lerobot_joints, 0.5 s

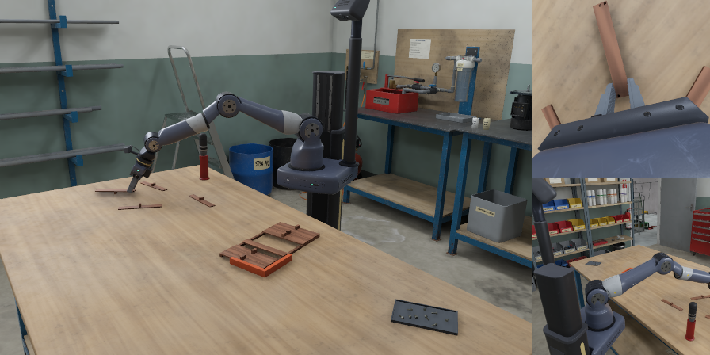R joints 47 77 33 -10 44 19, 553 -575 25, 22 -41 -89, -88 -48 0, 24. Torso joints 455. Base. Camera 1920 819 660, -84 -46 -30, -48 88 0
{"j1.pos": 47.4, "j2.pos": 76.7, "j3.pos": 32.6, "j4.pos": -9.6, "j5.pos": 43.8, "j6.pos": 19.2, "grip.pos": 22, "t1.pos": 455.0, "forward.pos": 0.0, "left.pos": 0.0, "turn_left.pos": 0.0}

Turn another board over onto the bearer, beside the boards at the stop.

{"j1.pos": 48.7, "j2.pos": 69.7, "j3.pos": 38.1, "j4.pos": 1.0, "j5.pos": 46.4, "j6.pos": 7.9, "grip.pos": 17, "t1.pos": 455.0, "forward.pos": -0.1, "left.pos": -0.2, "turn_left.pos": 0.0}
